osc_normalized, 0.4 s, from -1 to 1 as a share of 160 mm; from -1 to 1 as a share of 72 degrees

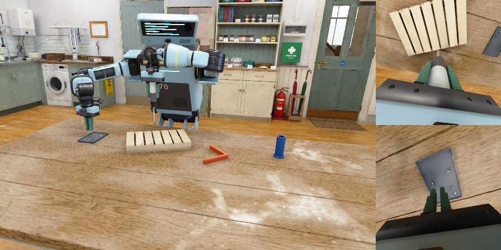R 522 -310 57, 0 0 -100, 11 99 0, 10. L 422 15 238, -1 -1 -100, 1 -100 1, 35. Base. Camera 1623 489 491, -93 -22 -31, -24 97 2

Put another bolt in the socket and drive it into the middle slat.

[0.014, -0.066, -0.010, 0.001, 0.003, 0.124, 0.82, 0.000, 0.000, 0.000, 0.000, 0.000, 0.000, 0.54, 0.000, 0.000, 0.000]
